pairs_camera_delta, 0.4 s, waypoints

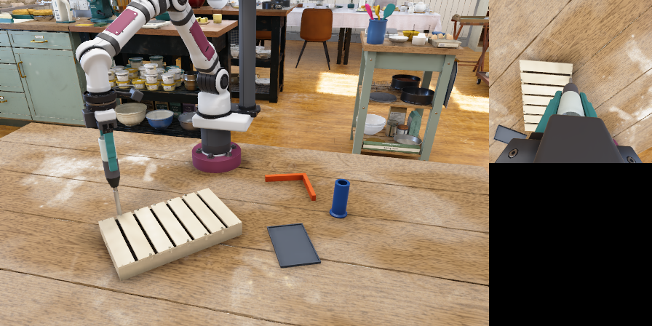R -320 -3 897, -2 89 46, -50 -41 76, 35. Camera 1376, 0 -88 -47

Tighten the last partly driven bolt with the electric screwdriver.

position x=-1 y=+3 z=+3 rotation rx=-0.1 ry=+0.1 rz=-0.1 grip=-34
